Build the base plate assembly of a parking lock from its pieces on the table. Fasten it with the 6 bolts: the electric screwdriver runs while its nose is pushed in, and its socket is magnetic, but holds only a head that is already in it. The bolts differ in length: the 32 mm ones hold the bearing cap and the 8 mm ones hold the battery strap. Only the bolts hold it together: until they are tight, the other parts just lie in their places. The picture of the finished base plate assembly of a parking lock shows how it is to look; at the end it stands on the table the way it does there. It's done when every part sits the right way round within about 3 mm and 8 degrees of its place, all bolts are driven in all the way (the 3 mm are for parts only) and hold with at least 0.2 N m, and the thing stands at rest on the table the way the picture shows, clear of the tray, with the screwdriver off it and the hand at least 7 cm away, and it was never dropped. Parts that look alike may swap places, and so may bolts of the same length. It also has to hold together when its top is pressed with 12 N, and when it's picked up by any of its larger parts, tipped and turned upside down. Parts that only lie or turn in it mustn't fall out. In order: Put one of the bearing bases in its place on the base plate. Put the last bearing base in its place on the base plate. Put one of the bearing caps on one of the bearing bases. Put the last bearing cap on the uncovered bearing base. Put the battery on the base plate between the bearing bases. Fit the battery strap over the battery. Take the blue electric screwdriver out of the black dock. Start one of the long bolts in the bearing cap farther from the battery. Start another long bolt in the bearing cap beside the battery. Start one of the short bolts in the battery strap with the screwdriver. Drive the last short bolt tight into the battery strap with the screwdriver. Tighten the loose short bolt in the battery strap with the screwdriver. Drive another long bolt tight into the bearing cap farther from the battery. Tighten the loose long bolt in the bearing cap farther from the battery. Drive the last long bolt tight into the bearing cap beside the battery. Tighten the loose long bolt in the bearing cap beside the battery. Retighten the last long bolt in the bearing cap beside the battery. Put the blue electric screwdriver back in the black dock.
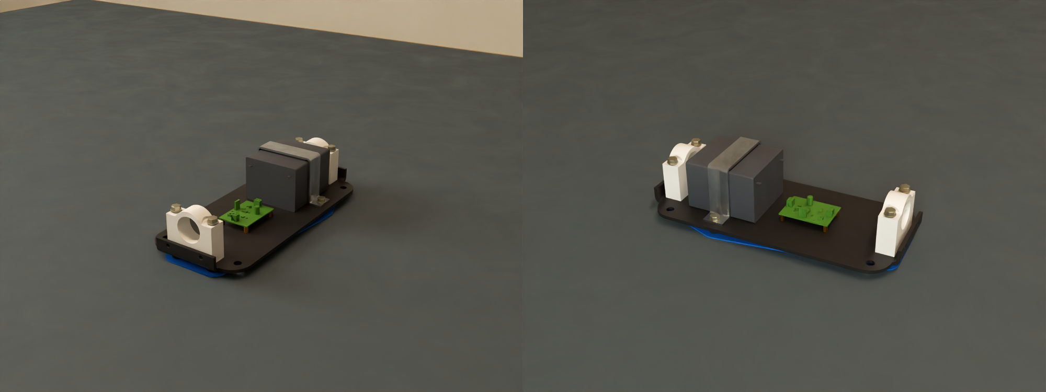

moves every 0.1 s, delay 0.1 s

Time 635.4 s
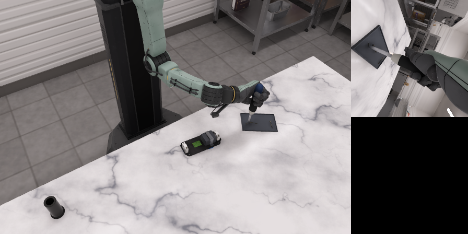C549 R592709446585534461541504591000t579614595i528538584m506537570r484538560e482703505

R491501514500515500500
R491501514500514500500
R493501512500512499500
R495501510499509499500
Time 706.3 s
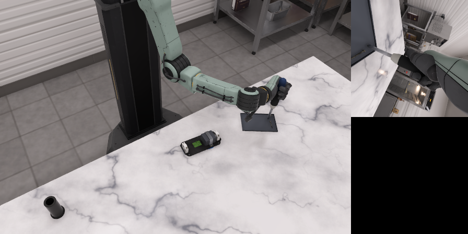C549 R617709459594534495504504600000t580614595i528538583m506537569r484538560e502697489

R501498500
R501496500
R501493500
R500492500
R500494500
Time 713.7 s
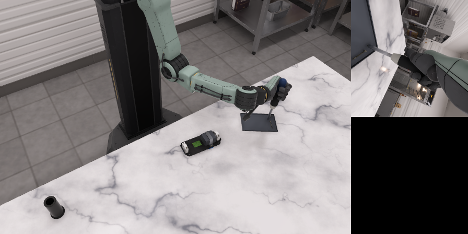C549 R617709457593534489511504599000t580614595i528538584m506537569r484538560e500697491

hold
R500500501
R500499501
R500496500
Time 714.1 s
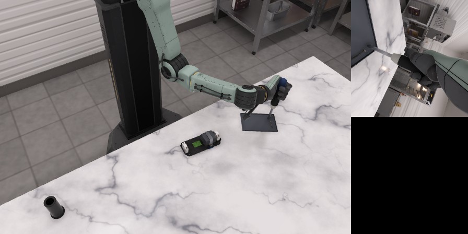C549 R617709457593534488511504599000t580614595i528538584m506537569r484538560e500698491

R500492500
R500491500
hold
hold
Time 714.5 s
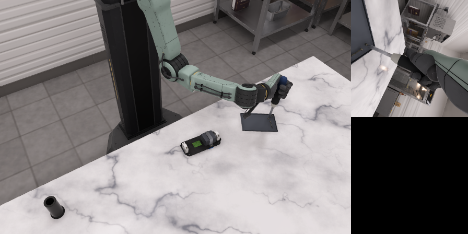C549 R617707457594533488512504599000t580614595i528538584m506537569r484538560e500698491

hold
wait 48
R500498499501500501500
R499494495503503502500
R499492490505507502500
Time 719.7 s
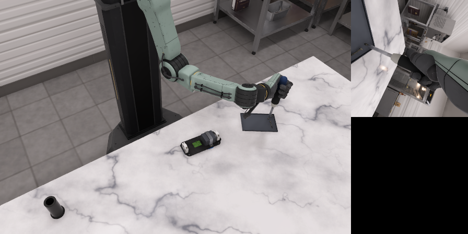C549 R617707457594533488511503599000t580614595i528538584m506537569r484538560e500698491

R499496485508510502500
R498500481511513503500
R498503480512514503500
R498505480511514503500
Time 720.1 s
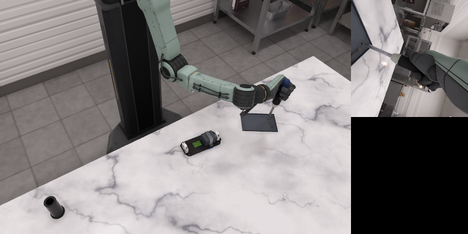C549 R617705451590538479526492596000t580614595i528538584m506537569r484538560e499698491

R497505481511514503500
R495505482511514503500
R493506483511514503500
R493506483511514503500
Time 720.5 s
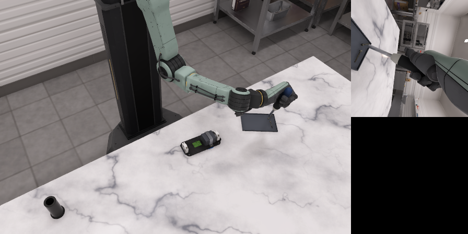C549 R615708442583546469545477586000t580614595i528538584m506537569r484538560e496699492

R493507484511514503500
R492508485511514504500
R490509486512514504500
R489509486512514503500
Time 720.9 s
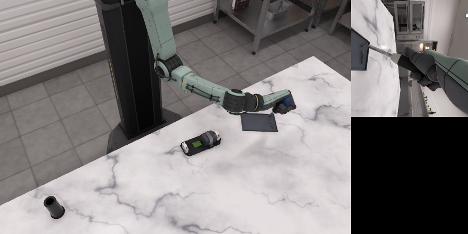C549 R611712434573556461563466570000t580614595i528538584m506537569r484538560e494700494

R489510487511514503500
R488511488511514503500
R487511489511514503500
R487511490511514503500
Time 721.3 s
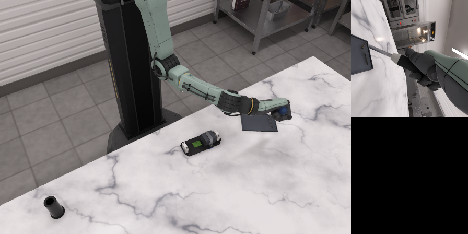C549 R606718428562566457577458548000t580614595i528538584m506537569r484538560e491701497

R486511492511514503500
R485511493511514503500
R485512494511514504500
R485513496512514504500
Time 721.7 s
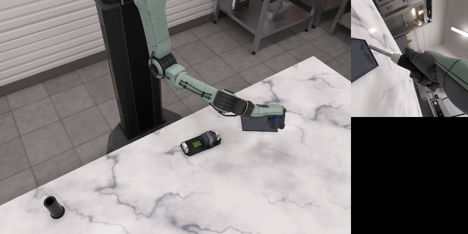C549 R599723424550575458586455523000t580614595i528538584m506537569r484538560e487702500

R485512497511514503500
R484512498511514503500
R484512499511514503500
R484512500512514503500
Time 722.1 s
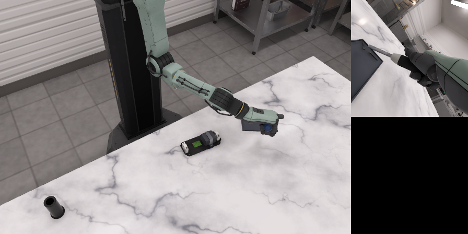C549 R592730423538584462590457497000t580614595i528538584m506537569r484538560e484702504

R483513502512514504500
R483512504511514504500
R484511505511514503500
R485510507512514503500
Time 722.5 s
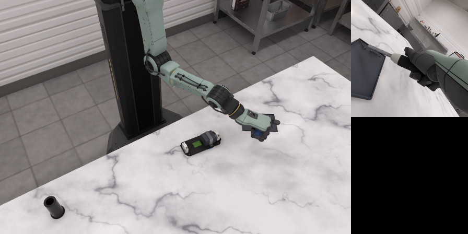C549 R584736424527592471589464471000t580614595i528538584m506537569r484538560e482703507

R485510508512514503500
R485510509511514503500
R485510510511514503500
R486510510511513503500
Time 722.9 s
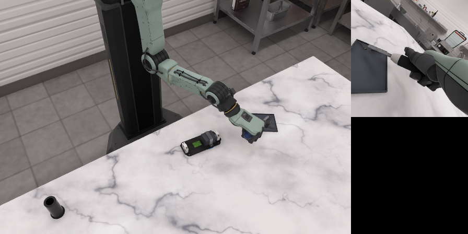C549 R577742428519597482581475447000t580614595i528538584m506537569r484538560e479703510

R490510508509510503500
R493510505506507502500
R497509502
R499507501
